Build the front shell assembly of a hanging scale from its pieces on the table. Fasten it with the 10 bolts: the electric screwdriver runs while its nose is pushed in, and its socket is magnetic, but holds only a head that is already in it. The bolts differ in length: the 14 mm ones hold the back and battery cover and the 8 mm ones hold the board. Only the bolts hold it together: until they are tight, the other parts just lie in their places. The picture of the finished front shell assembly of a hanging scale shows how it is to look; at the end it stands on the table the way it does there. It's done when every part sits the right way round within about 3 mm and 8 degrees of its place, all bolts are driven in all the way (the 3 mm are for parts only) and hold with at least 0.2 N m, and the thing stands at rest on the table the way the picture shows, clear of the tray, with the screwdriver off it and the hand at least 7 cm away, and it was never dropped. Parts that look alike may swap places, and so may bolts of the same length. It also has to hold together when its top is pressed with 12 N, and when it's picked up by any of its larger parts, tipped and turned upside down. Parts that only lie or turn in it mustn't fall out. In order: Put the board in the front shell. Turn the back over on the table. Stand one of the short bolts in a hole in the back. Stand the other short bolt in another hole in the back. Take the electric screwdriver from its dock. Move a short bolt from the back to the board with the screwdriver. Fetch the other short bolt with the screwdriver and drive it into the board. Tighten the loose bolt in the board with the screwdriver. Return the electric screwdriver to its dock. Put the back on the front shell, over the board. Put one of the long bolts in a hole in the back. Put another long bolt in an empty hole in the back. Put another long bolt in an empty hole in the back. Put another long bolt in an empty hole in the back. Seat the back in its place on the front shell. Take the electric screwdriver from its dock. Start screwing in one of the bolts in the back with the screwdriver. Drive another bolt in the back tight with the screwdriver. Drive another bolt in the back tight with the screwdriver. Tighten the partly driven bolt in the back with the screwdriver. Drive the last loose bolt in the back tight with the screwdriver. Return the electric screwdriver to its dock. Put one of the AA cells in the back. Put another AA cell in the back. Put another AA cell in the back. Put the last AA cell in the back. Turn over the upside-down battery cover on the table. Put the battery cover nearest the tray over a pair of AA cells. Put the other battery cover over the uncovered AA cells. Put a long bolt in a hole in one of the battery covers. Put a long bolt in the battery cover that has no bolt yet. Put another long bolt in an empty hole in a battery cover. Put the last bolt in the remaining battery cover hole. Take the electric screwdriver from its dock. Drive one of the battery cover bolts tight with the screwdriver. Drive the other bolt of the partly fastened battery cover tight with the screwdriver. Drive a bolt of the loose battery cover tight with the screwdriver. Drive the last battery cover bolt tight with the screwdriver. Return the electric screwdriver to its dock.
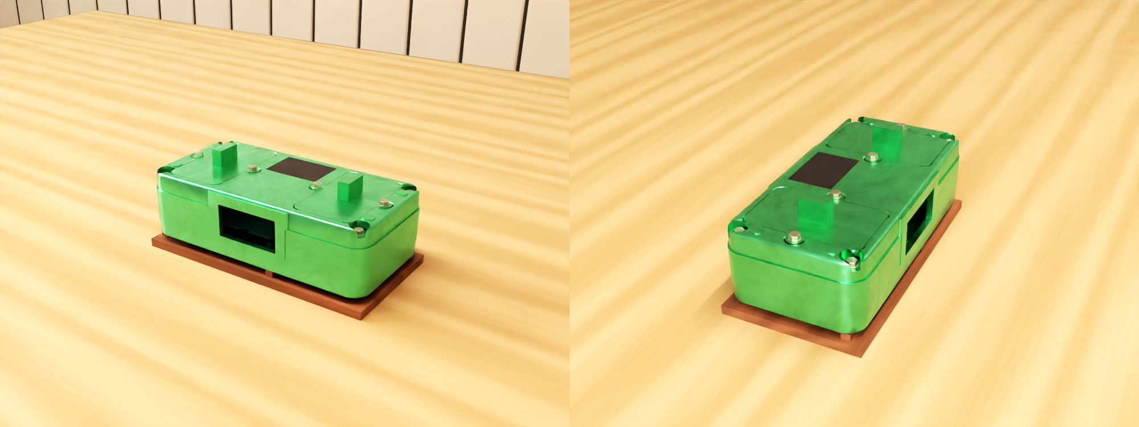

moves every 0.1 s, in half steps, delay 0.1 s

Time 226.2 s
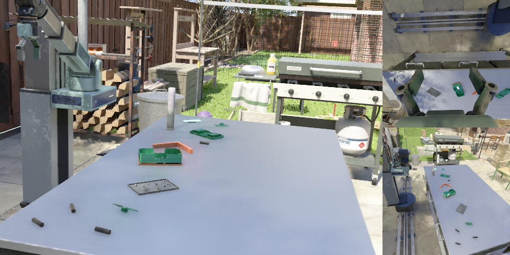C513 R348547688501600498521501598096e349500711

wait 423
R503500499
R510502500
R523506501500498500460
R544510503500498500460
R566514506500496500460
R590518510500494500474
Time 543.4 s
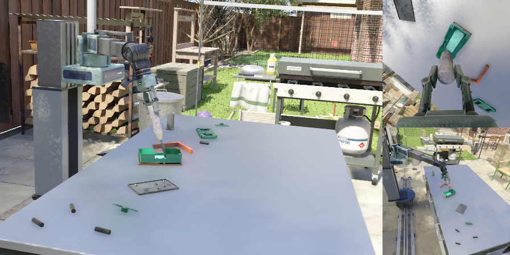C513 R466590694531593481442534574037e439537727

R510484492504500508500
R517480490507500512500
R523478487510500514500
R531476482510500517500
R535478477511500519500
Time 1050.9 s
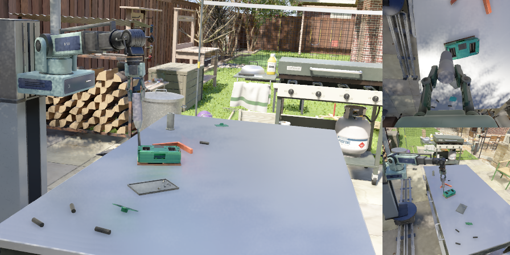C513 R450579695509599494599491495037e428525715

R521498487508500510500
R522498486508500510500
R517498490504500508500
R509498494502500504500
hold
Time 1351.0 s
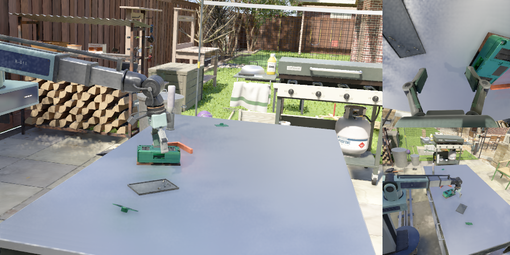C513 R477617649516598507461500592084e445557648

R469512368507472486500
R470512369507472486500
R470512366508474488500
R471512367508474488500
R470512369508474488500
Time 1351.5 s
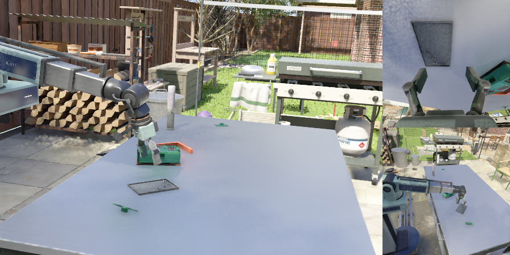C513 R471619621524596516443500582084e436561620

R470512369509474487500
R470512369511472488500
R470512366511472488500
R469512368511474488500
R469512371509474490500
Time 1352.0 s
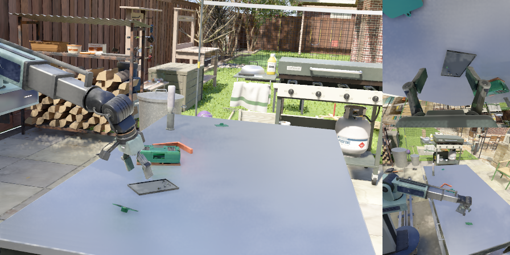C513 R465621593528592528428501570084e430565590

R471510382510476492500
R476510397509480494500
R481508417508484496500
R484506438506488494500
R489504456505490496500
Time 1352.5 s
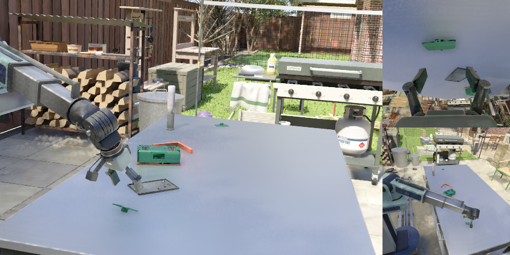C513 R460624569528588539418501557084e427569563

R491504467
R495502479503496499500
R497502486
R497500493500498500500
hold
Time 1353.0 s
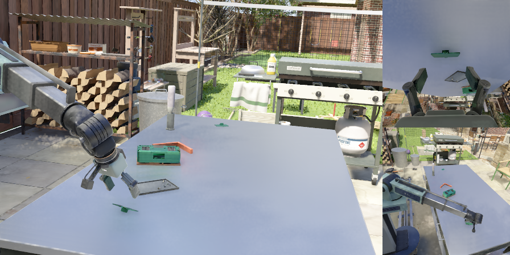C513 R458624562527586542415501553084e426571555

hold
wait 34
R500504500
R500512500
R500522500
R500534500
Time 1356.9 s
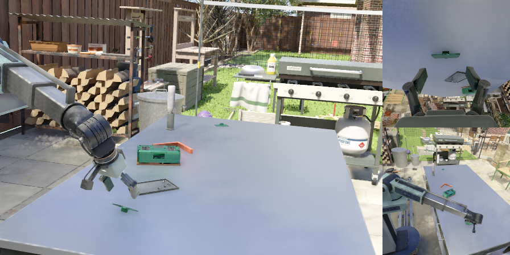C513 R458625561527586542415501552084e426571554

R500540500
R501538498
R501532498
R500526500
R500522500
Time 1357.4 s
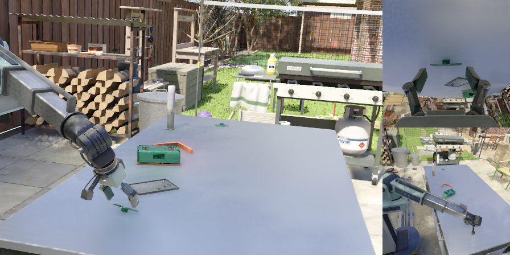C513 R458632561527586542415501552084e426577554

R500514500
R500510500
hold
hold
hold
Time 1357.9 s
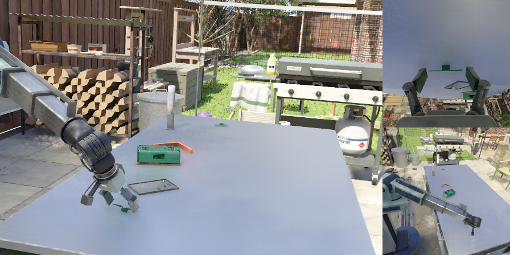C513 R458635561527586542415501552084e426580554

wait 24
R500500500500500500484
hold
hold
hold
hold
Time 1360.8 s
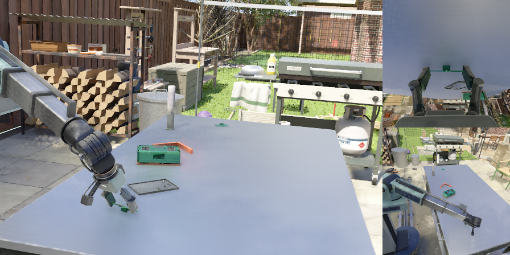C513 R458636561527586542415501552071e426580554

hold
R500500500500500500495
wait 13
R500496500
R500488500
R500484500
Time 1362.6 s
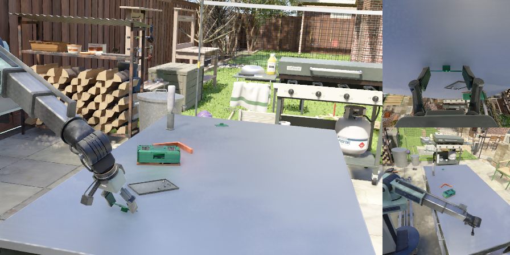C513 R458635561527586542415501552071e426580554

R500482500496500502500
R500486500492500504500
R500488500486500510500
R498490499479500513500
R500490500472500517500
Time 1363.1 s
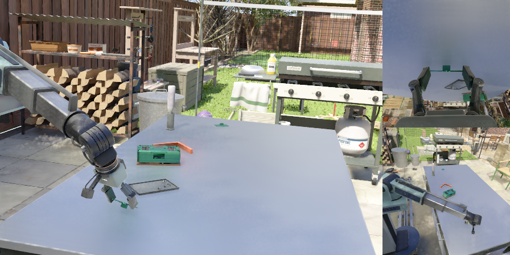C513 R458632561524589538415501552071e427576556

R500490500467500521500
R500488500463500523500
R501488498460500524500
R498490499459500525500
R500490500459500525500
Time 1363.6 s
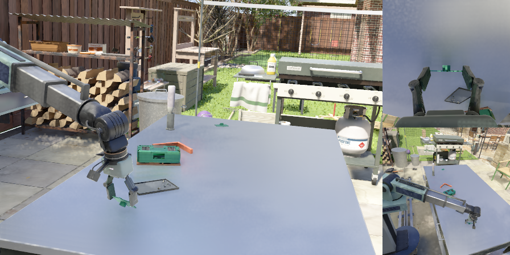C513 R458630561510598514415501552071e433570567

R498490499459500525500
R500488500459500525500
R500488500459500525500
R500488500458500527500
R500490500458500527500
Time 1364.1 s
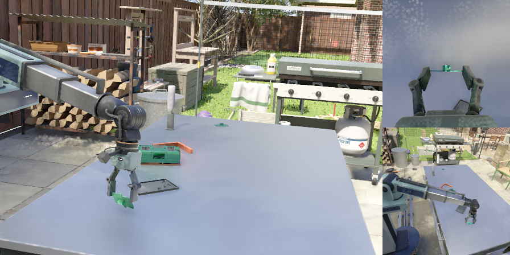C513 R458628561492598484414501552071e442568582

R500490500459500525500
R500490500459500525500
R500490500459500525500
R502492501459500525500
R500492500459500525500
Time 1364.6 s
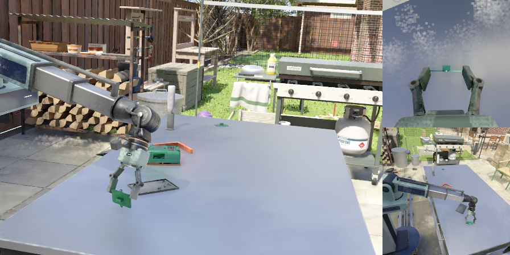C513 R458626561475586456414501551071e450571596

R500494500459500525500
R500496500463500523500
R501500503467500521500
R502504501474500516500
R502512501479500513500
